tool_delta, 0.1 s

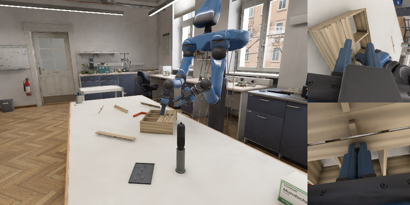R 58 397 1322, -21 98 5, -21 0 -98, 7. L 145 283 1173, -82 56 12, -43 -75 50, 26. Base. Camera 501, 0 23 97, 100 2 0

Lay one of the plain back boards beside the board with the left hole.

R501500501500500500493 L500500501 B500500500
